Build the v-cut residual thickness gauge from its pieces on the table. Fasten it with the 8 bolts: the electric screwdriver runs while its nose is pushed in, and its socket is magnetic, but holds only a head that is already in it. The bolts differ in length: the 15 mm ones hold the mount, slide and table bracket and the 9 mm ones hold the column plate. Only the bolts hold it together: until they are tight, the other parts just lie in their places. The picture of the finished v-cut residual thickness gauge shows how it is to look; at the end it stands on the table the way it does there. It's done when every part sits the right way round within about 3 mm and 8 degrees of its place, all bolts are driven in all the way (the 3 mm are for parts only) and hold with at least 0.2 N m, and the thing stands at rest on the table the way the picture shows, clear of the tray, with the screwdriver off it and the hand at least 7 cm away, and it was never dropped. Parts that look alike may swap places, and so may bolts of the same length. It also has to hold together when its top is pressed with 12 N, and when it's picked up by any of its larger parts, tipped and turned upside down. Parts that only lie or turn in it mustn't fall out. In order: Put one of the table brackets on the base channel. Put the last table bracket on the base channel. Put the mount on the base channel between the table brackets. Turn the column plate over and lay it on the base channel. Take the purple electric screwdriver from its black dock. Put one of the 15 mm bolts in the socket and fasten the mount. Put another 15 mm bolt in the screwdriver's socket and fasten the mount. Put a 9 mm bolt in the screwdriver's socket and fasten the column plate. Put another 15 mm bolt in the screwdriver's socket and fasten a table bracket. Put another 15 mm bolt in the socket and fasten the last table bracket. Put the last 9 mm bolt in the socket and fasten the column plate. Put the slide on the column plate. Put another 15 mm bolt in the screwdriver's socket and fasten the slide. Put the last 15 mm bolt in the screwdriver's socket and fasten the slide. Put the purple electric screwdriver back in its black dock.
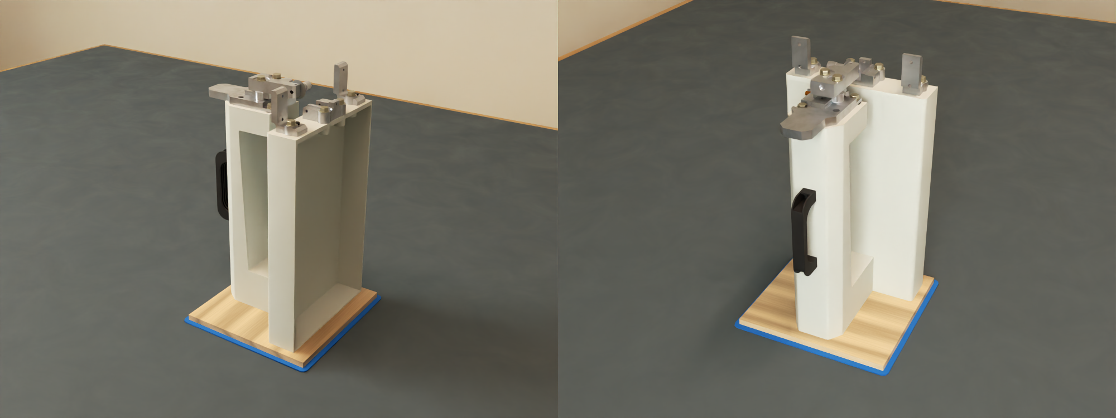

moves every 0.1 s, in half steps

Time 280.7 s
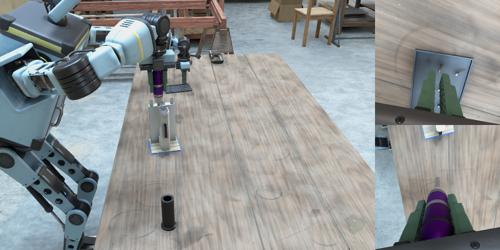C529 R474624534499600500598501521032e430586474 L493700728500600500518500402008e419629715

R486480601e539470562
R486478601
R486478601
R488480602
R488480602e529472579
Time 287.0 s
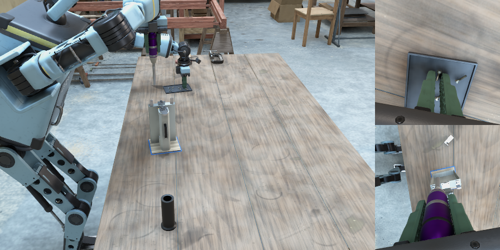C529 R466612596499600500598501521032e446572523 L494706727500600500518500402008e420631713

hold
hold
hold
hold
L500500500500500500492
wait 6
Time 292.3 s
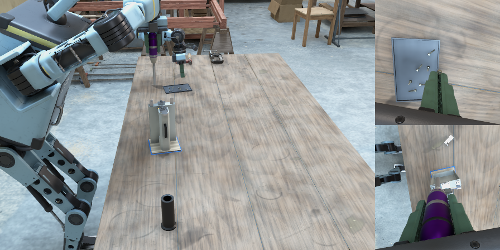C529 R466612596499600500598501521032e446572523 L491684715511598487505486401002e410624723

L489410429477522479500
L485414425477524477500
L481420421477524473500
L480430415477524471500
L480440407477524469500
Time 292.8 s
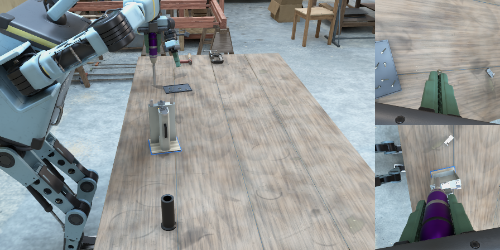C529 R466612596499600500598501521032e446572523 L487662694528589464478469407002e397619730

L480452399477522469500
L478464393477522467500
L477472389478522463500e470496511
L475478387480522463500
L473484387482520461500
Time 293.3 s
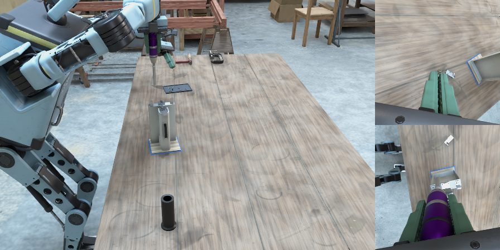C529 R466612596499600500598501521032e446572523 L481654668543571444453465419002e389618733

L471492389482518461500
L473496391482516459500
L474498395484514461500
L474500399486512463500
L474498405487510465500
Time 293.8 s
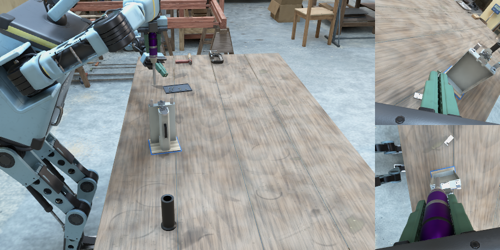C529 R466612596499600500598501521032e446572523 L473653637555541427430476433002e389624732

L474498407489508468500e517568477
L474496411489508470500
L472500409489506470500
L468502399489504468500e499642430
L474498399489502468500e490654405
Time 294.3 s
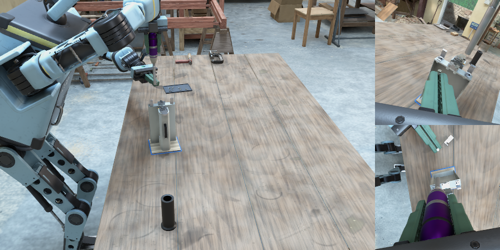C529 R466612596499600500598501521032e446572523 L465653611559517421421492439002e392650721

L486494407491500472500e484640393
L499492426495500480500e492602404
L512494446497500488500e503564424
L513496469
L506498488
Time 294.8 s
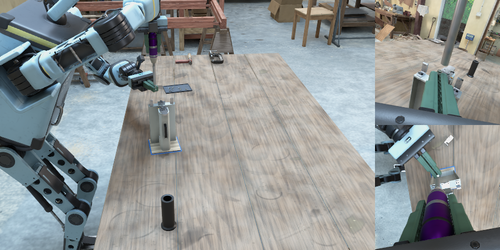C529 R466612596499600500598501521032e446572523 L467651596561506421420500439002e392674700

hold
hold
hold
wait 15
R500500502
R502504506
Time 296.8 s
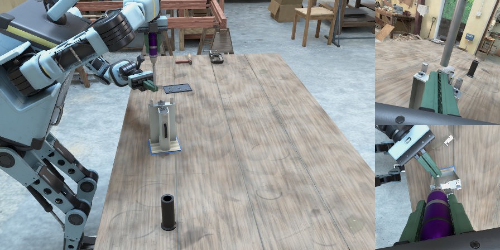C529 R466612596499600500598501521032e446572523 L467651596560506421420500439002e392673700

R502508508
R502508504
R500508500
R500508500
R500508500
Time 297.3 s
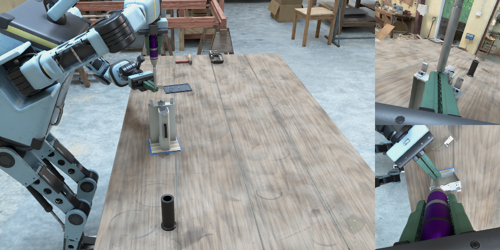C529 R466614597499600500598501521032e446573523 L467651596560506421420500439002e392673700

R500510500 L500496500500500498500
R500514500
R500516500 L500494498498500498508
R500516500
hold
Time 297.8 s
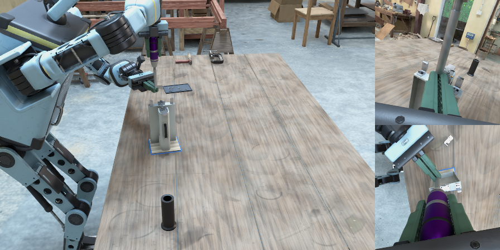C529 R466616597499600500598501521032e447574523 L467652596560507421420500439003e392673700

R500506502
R500496502
R500490500
R500494500 L500496500
hold
hold
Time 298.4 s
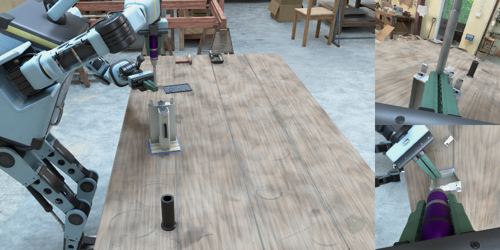C529 R466615597499600500598501521032e446573524 L467651596560506421420500439002e392674699

hold
hold
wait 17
L500500500500500500515
L500500500500500500507
L500500502
